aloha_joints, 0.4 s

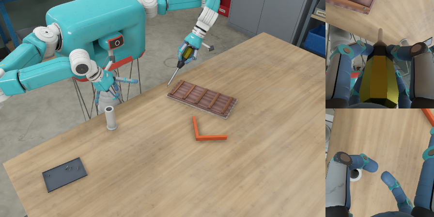R joints 69 72 -48 124 -75 67 -82, 400 -163 207, 9 53 -84, 86 -47 -20, 11, tips 0 -13 111, 90 0 114, 0 12 111, -97 0 108. L joints 72 77 -56 116 -58 70 52, 395 200 203, -10 -56 -83, 99 -3 -10, 26, tips 0 21 120, 21 0 121, 0 -18 120, -19 0 120. Torso joints 359. Base. Camera 1157 -585 903, -55 48 -68, 66 75 0
[1.250, 1.350, -0.976, 2.023, -1.008, 1.227, 0.901, 0.21, 0.000, 0.021, 0.120, 0.021, 0.000, 0.121, 0.000, -0.018, 0.120, -0.019, 0.000, 0.120, 1.199, 1.260, -0.841, 2.169, -1.317, 1.178, -1.422, 0.09, 0.000, -0.013, 0.111, 0.090, 0.000, 0.114, 0.000, 0.012, 0.111, -0.097, 0.000, 0.108, 0.359, 0.000, 0.000, 0.000]

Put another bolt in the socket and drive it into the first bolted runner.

[1.365, 1.374, -1.012, 2.111, -1.101, 1.352, 1.075, 0.09, 0.000, -0.003, 0.105, -0.018, 0.004, 0.090, 0.002, 0.014, 0.095, 0.016, 0.005, 0.093, 1.166, 1.468, -0.838, 2.102, -1.198, 1.309, -1.435, 0.09, 0.000, -0.012, 0.111, 0.094, 0.000, 0.110, 0.000, 0.012, 0.111, -0.097, 0.000, 0.108, 0.359, 0.000, 0.000, 0.000]
